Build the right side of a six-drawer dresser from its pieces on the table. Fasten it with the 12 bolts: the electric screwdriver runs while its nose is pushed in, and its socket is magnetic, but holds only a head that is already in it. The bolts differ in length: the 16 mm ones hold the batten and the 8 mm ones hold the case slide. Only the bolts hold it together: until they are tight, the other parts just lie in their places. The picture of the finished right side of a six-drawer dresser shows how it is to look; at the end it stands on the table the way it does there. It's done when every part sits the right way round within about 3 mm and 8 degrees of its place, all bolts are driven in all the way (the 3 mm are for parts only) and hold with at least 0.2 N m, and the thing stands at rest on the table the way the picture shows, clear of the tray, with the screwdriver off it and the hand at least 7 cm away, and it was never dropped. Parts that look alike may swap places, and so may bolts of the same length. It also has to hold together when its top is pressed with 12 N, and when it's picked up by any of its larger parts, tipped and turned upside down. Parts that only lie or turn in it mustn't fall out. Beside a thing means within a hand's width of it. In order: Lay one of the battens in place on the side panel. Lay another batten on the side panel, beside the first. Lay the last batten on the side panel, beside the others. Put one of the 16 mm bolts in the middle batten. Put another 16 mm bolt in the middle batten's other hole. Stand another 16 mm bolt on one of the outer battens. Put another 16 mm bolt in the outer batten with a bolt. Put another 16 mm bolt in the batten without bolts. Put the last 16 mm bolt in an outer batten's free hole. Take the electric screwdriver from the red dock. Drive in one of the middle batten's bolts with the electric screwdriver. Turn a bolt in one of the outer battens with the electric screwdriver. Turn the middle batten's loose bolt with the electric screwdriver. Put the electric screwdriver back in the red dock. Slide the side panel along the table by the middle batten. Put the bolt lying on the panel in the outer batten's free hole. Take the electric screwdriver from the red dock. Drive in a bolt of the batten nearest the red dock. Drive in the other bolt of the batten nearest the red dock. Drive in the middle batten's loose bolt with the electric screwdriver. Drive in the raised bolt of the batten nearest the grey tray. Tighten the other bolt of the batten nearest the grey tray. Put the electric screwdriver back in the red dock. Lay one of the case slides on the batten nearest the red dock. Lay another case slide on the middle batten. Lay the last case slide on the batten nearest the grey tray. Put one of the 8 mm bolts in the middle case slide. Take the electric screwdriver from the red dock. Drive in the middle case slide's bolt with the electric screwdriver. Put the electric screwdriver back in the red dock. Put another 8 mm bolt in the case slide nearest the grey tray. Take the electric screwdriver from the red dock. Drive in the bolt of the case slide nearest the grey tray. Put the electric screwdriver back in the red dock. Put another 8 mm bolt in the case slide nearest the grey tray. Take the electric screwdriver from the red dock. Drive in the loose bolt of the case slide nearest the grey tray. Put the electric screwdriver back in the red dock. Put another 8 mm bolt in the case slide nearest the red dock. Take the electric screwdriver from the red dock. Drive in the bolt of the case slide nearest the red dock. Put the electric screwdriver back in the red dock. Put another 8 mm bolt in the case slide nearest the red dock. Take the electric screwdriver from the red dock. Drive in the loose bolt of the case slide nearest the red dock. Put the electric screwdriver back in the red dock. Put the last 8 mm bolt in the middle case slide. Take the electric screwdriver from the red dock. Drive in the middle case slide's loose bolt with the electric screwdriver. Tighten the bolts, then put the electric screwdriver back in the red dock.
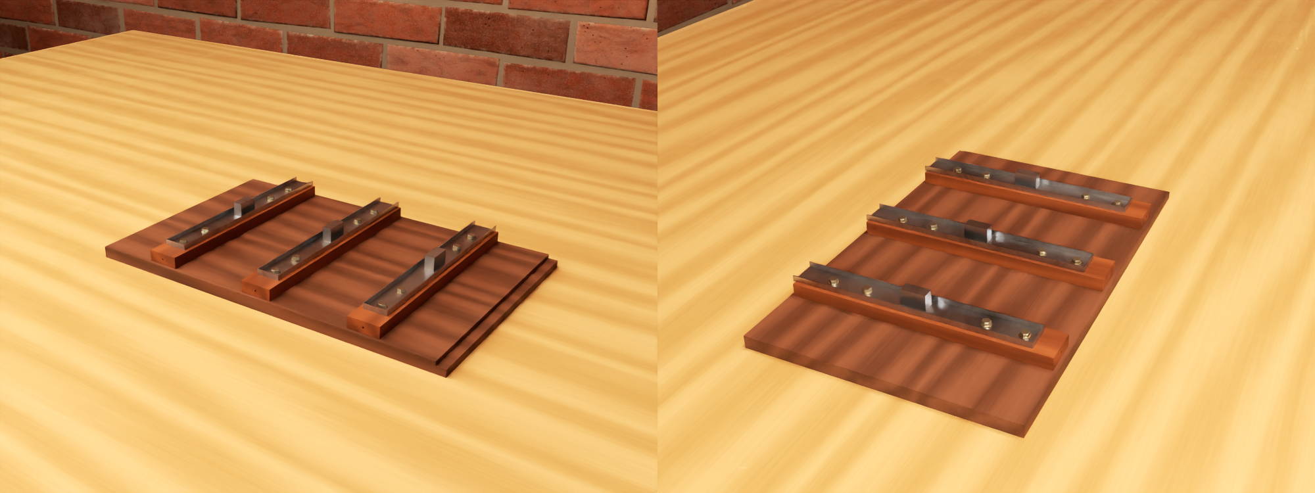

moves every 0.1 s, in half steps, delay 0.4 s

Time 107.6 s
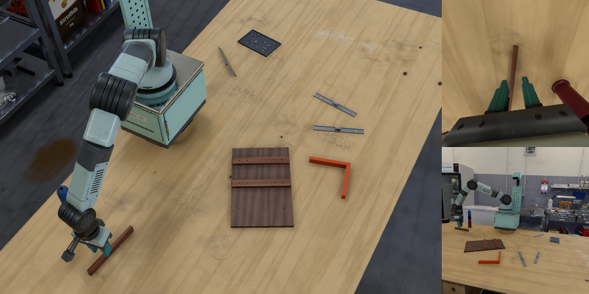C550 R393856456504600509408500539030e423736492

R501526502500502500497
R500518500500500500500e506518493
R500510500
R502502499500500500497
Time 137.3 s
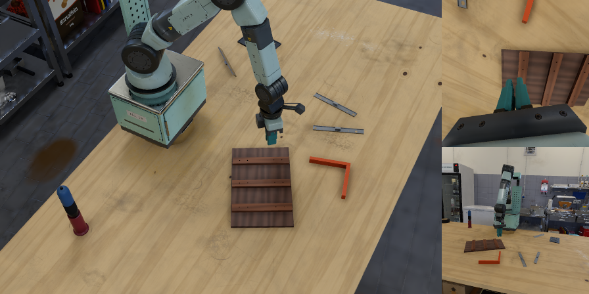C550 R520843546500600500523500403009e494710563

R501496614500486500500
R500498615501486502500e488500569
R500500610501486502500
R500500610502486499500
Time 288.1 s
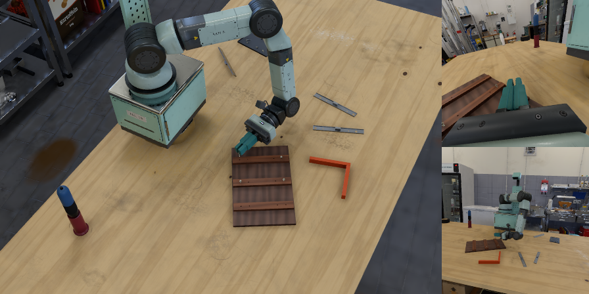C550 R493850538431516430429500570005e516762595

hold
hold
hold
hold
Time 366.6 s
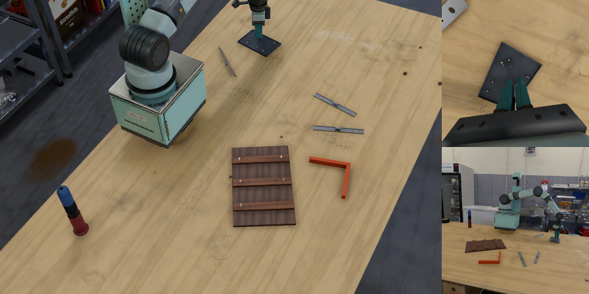C550 R515859695500600500503500600010e475745651

R451510498500464500500
R462518500500474500500
R481522498500486500500
R493520499
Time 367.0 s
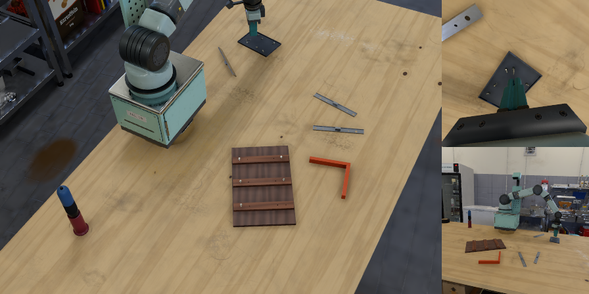C550 R508858695500600500487500599002e472741651

hold
R501504502
hold
hold
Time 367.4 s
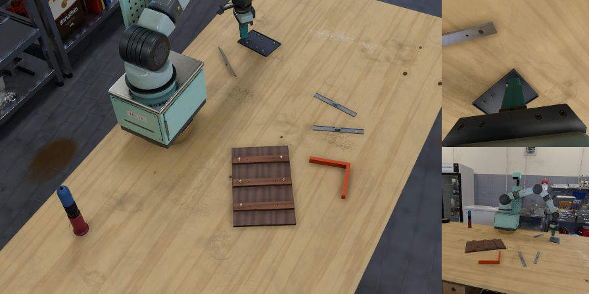C550 R500861695500600500468500595000e470740652

hold
hold
R500504500
R500506500
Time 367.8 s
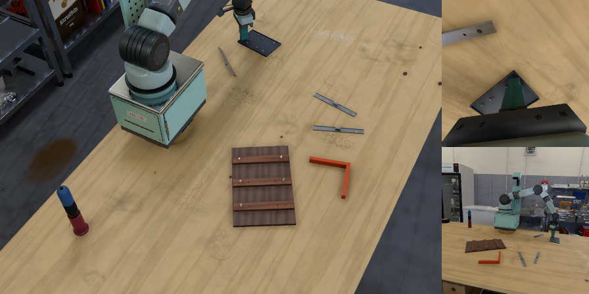C550 R501862695500600500468500595000e471741652

R500506500
hold
hold
hold
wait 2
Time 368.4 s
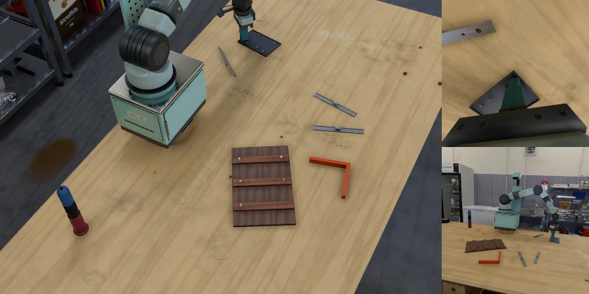C550 R501863695500600500468500595000e471742652

hold
R500502500
hold
hold
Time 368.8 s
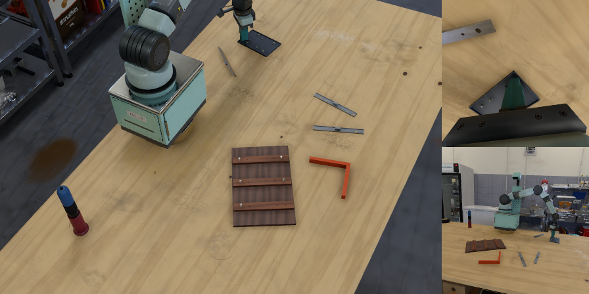C550 R501863695500600500468500595000e471742652

R505502502
R510502502
R512502503
R512502503
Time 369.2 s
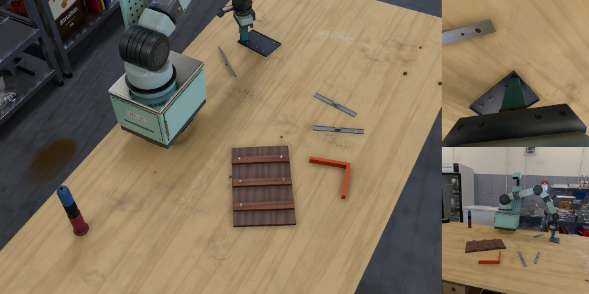C550 R501863695500600500468500595000e471742652

R511502506
R511502504
R512502503
R513502505
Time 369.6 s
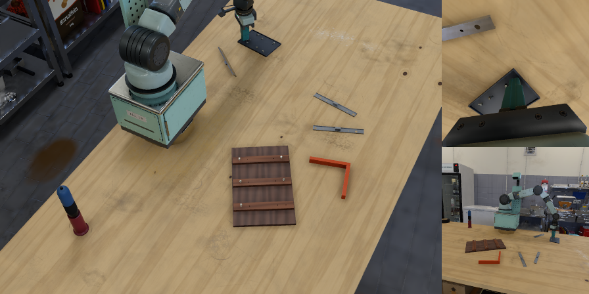C550 R502863696500600500468500595000e472742652

R513500505
R512502503
R512502503
R510502502
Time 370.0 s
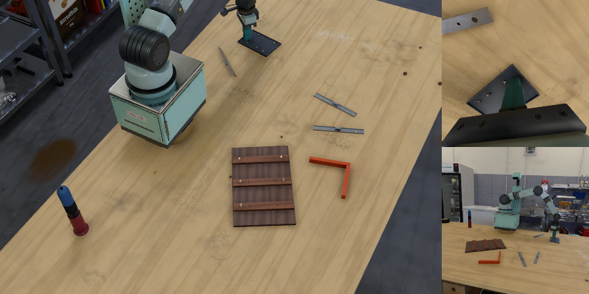C550 R504863697500600500468500595000e473744652

R506498504500500500500
hold
hold
hold
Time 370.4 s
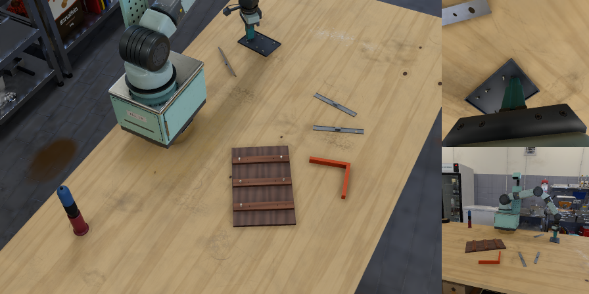C550 R507864697500600500468500595000e474746652

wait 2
R500498500
R500484500
R502470499500498500514
R514464502500486500510
R529472502500470500500
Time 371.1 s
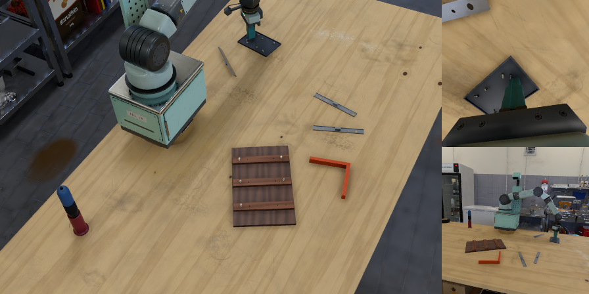C550 R508863698500600500468500595000e474746652

R544478504500458500500
R549486502498450501500
R545490502498452501500
R538494502500460500500
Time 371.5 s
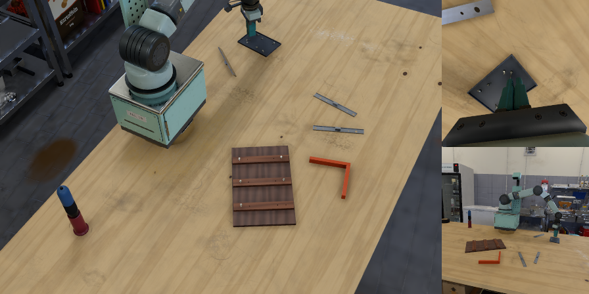C550 R509859698500600500464500593013e474743650

R529498502500472500500
R520500500500482500500
R511500499500490500500
R504500500
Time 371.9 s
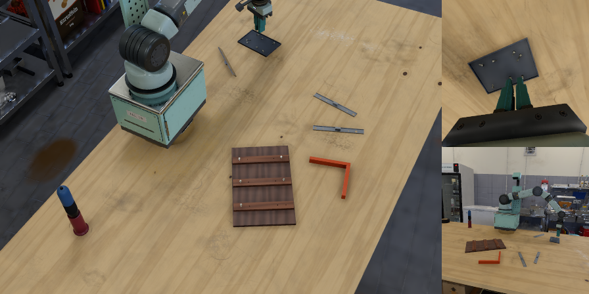C550 R518855698500600500436500577010e481745647

hold
hold
hold
hold
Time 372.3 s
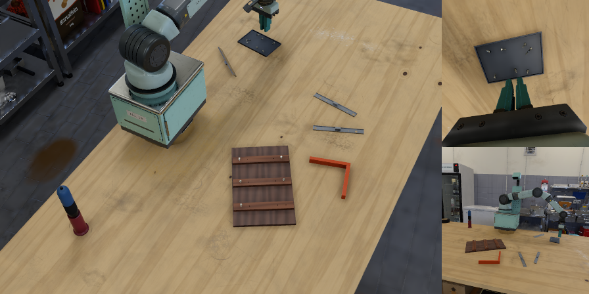C550 R522855699500600500425500566010e484748645

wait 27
R491500500500506500496
R469502494500522500500
R446504492500538500497
R424510488500552500500
R419516486500556500500
R427520485500550500500
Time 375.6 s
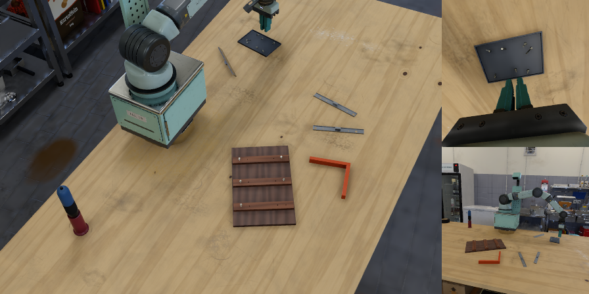C550 R522855699500600500426500567006e483747645

R447524489500538500500
R471526494500520500500
R489526496
hold
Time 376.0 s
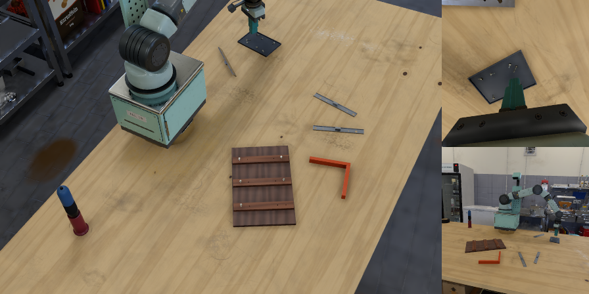C550 R508857697500600500452500587000e475740649

R501504502500500500500
hold
hold
hold
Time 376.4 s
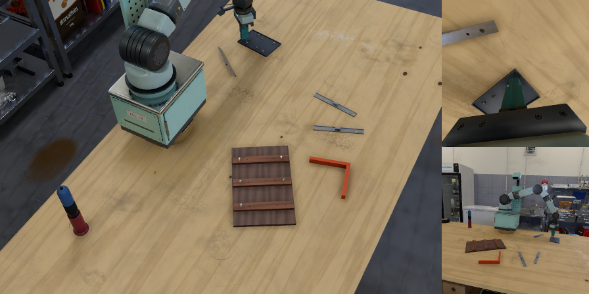C550 R501862695500600500468500595000e471740651

R500502500
R498506501
R498506501
R500504500
hold
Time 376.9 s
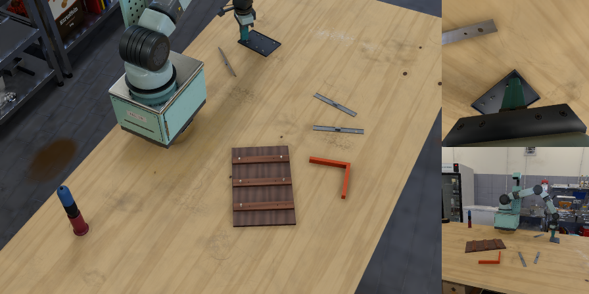C550 R501862695500600500468500595000e471741652

hold
hold
hold
hold
R500502500
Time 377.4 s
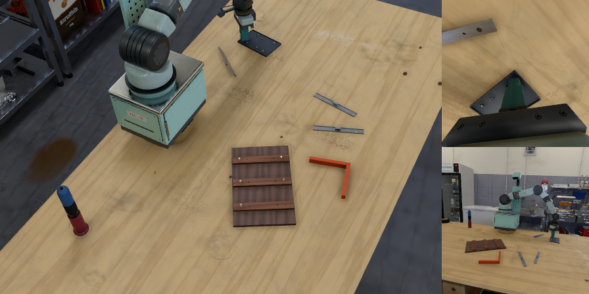C550 R501863695500600500468500595000e471742652

hold
R500504500
hold
R505502502
R510502502
R512502503
R511502504
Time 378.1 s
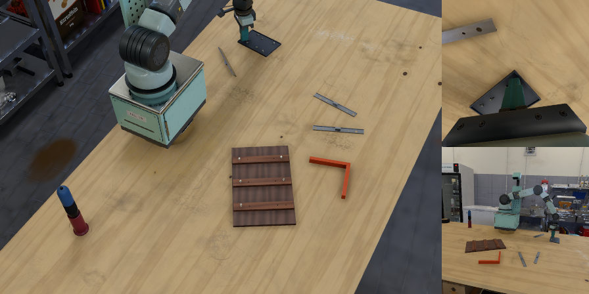C550 R501863695500600500468500595000e471742652

R511502504
R512502503
R512502503
R513502505
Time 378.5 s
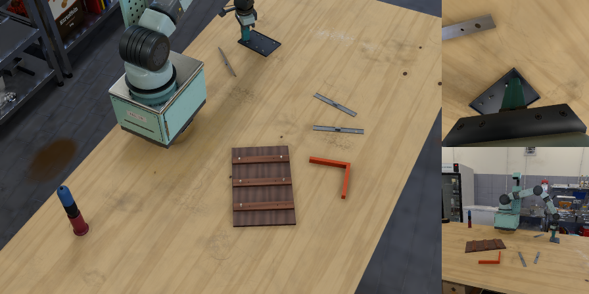C550 R503863696500600500468500595000e472743652

R512502503
R512502503
R511502504
R511500504
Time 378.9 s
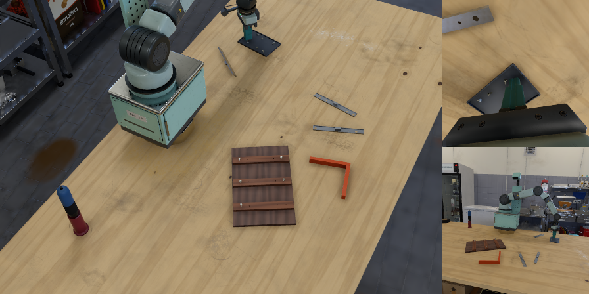C550 R505863696500600500468500595000e473744652

hold
hold
hold
hold
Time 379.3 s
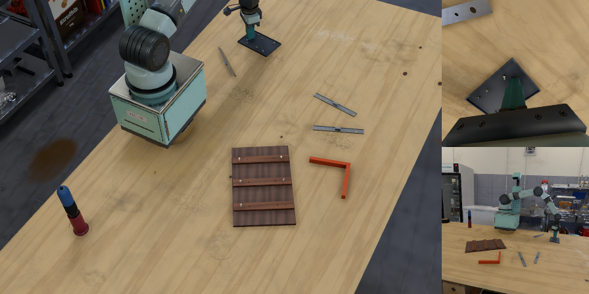C550 R507863697500600500468500595000e474746651

Re508500494
hold
hold
R499490503
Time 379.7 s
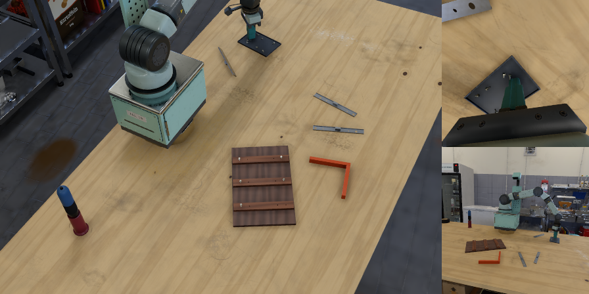C550 R508863697500600500468500595000e475746651

R498476501500500500510
R509466500500490500500
R523468503500476500500
R539474504500462500500
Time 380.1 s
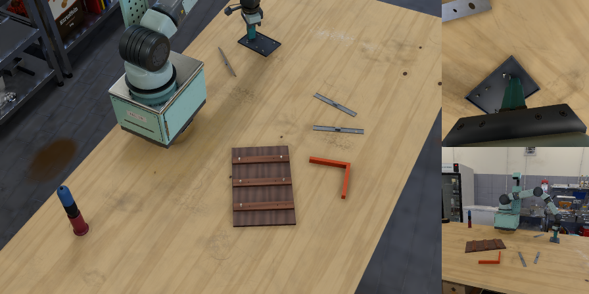C550 R508863697500600500468500595000e476746651

R548482504500452500500
R549490502500450500500
R543492502500456500500
R534496502500466500500
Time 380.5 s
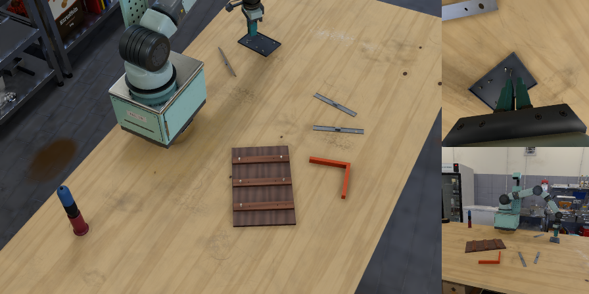C550 R510858698500600500461500592010e476742649

R523498503500476500500
R513500500502486499500
hold
hold
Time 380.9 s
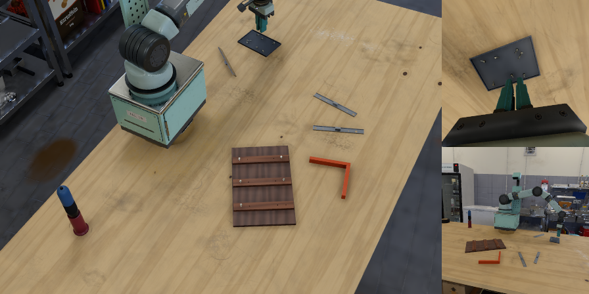C550 R519855698500600500433500574010e483746645

hold
hold
hold
hold
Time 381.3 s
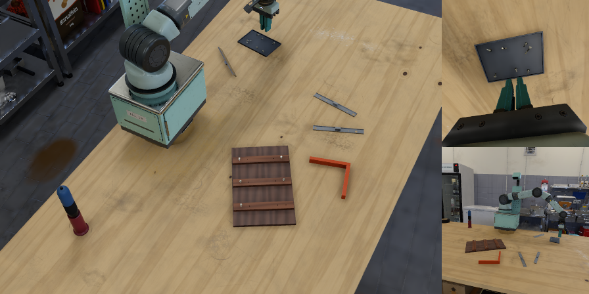C550 R522854699500600501425500566010e485747644

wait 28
R500500500500500500496
R486500498498504501500
R461502491498508501500
R433506489500514500500
R418512485500518500497
R417520483498518501500
R431524483498516501500
R453524489500512500500
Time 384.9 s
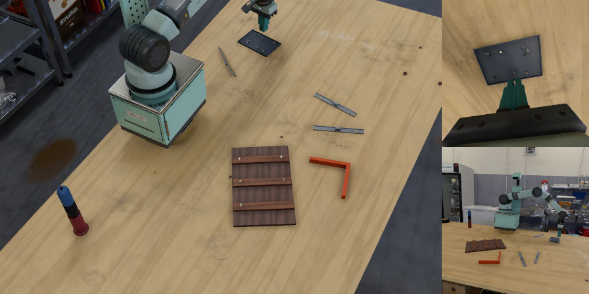C550 R519855698500600500427500568002e483745645

R478526495
R495520498
hold
hold
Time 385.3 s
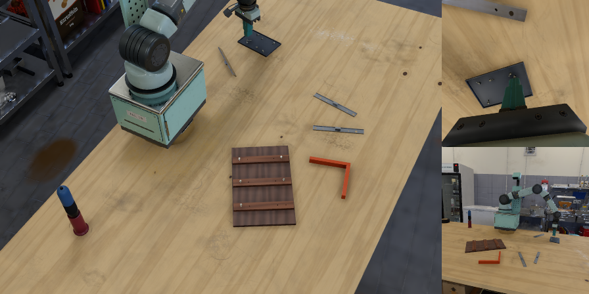C550 R503858695500600500435500576000e476739648

R500500500
hold
hold
R500502500
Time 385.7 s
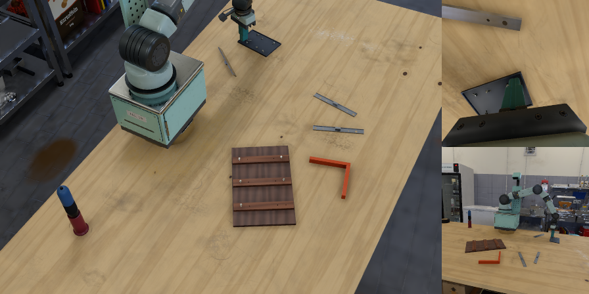C550 R501862694500600500437500578000e475740649

R500506500
R501506502
R501504502
hold
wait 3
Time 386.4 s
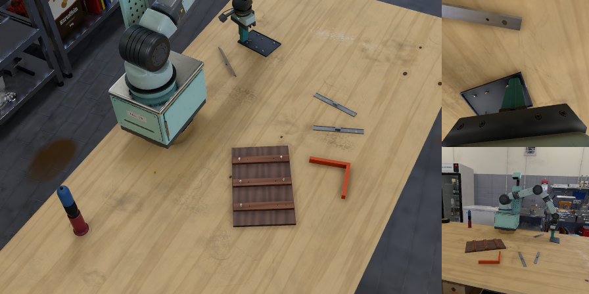C550 R501863694500600500437500578000e475741649

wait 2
R500502500
hold
R503504501
R506502504
R507502506
R508502507
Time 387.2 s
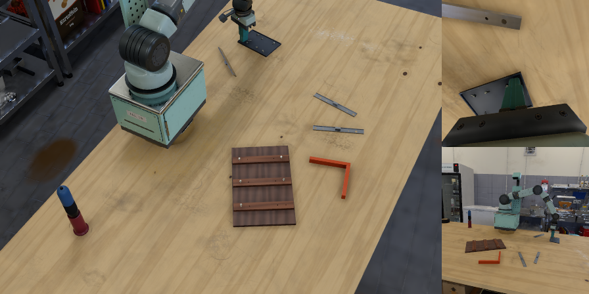C550 R501863694500600500437500578000e475741649

R510502507
R510504507
R510502507
R510502508
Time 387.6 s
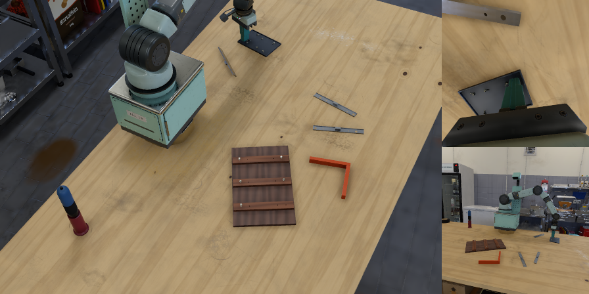C550 R502863695500600500437500578000e475742649

R510500508
R510502507
R510502507
R510502508
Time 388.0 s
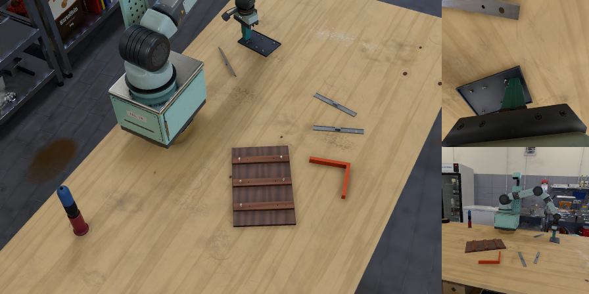C550 R504863697500600500437500578000e476744650

R508500507
hold
hold
hold
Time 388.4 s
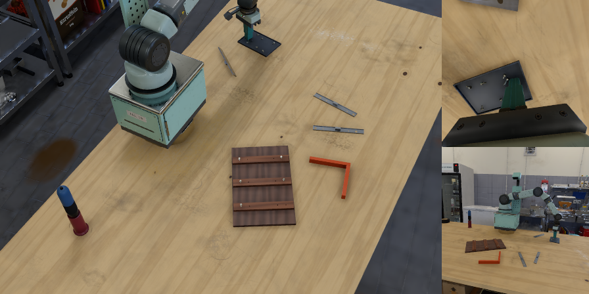C550 R506864698500600500437500578000e477746650

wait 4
R500484500
R503466501500500500514
R525460502500492500510
R549468502500484500500
R564476500500482500500
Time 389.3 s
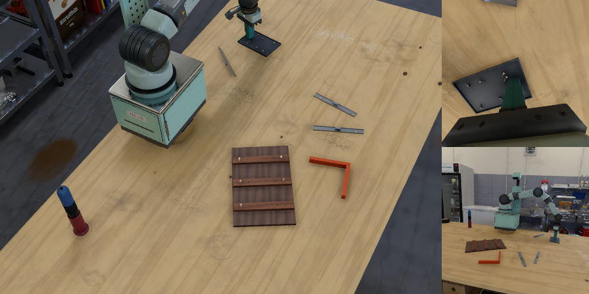C550 R506864699500600500437500578000e477747650

R562484500500482500500
R550492499500484500500
R535496499500488500500
R519498498
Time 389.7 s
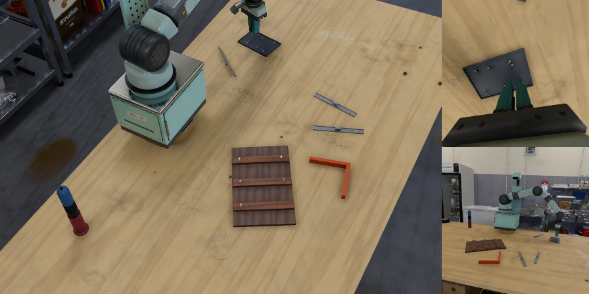C550 R513856699500600500432500573010e479744647

R506500499500498500500
hold
hold
hold
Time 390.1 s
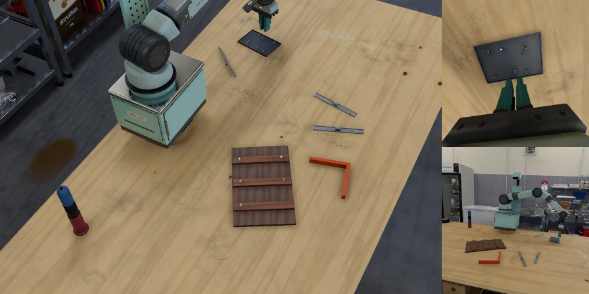C550 R522855699500600500425500566010e484747644

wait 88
R497500499500504500500
R489498494496518500500
R477496488491536500500
R466496483487556501500
R461498476486568502500
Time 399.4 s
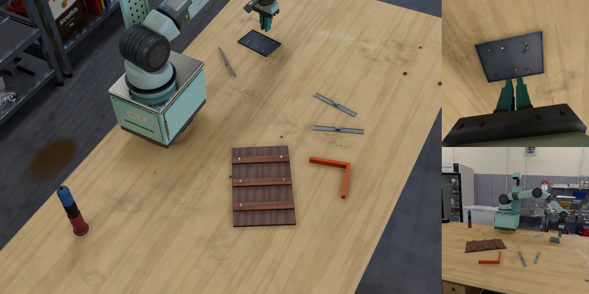C550 R522855699500600500425500566010e485748644

R459502477486570504500
R462506480487566506500
R469510481490554507500
R475514485492542506500
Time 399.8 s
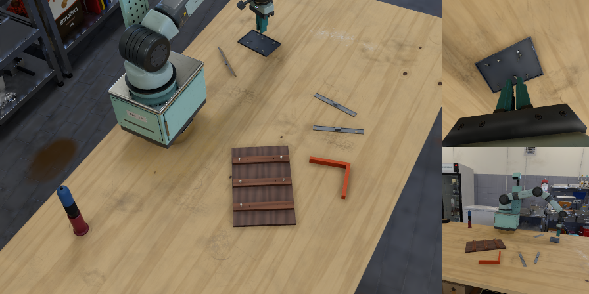C550 R517854696498600494448505585010e481746647

R487520491495526504500
R494522496
R499516498
R500506500500500500500
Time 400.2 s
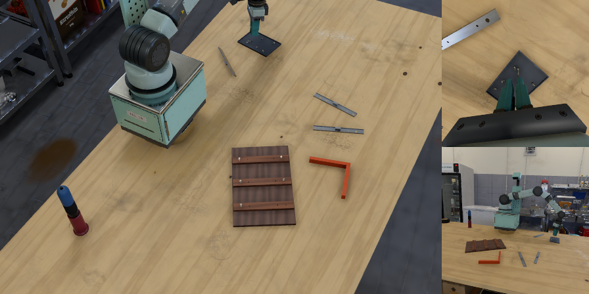C550 R510855692491599488488511599010e478745649

hold
hold
hold
hold
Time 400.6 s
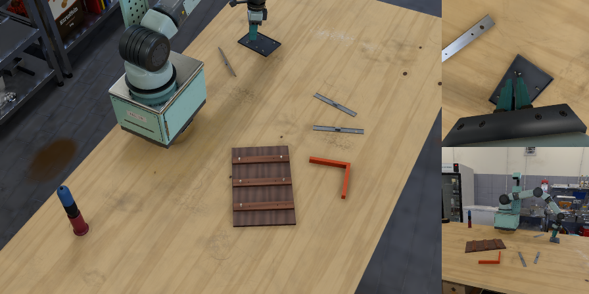C550 R509859691488598487496512599010e478747650

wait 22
R505498502502492499500
R513494509505476496500
R525492515508458494500
R533488520510442493500
R539488522513436494500
R537488523514436496500
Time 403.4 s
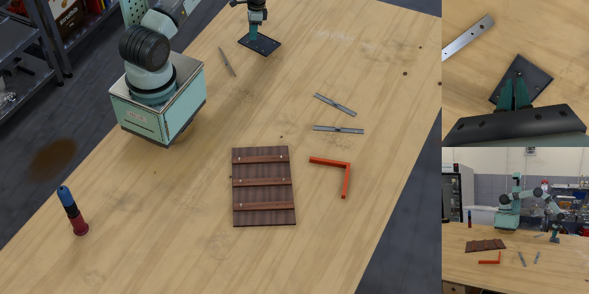C550 R509859691489599487494512599010e478748650

R532492518512444497500
R529492515510452498500
R520494511508464498500
R515496509506474499500
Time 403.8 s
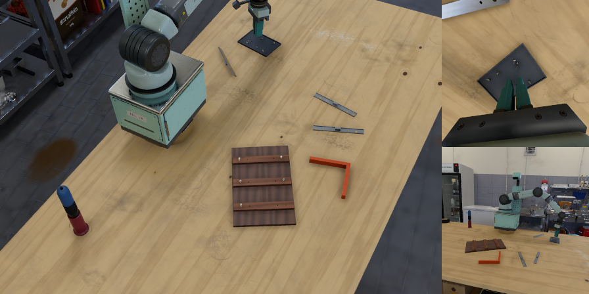C550 R515857695497600492459506591010e480747648

R509498505504484500500
hold
R502500499500498500500
hold
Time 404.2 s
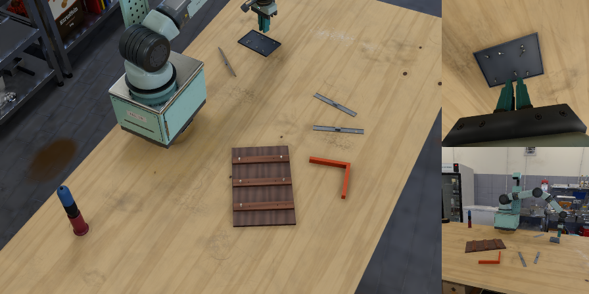C550 R521855698500600499430501571010e484747645

hold
hold
hold
hold
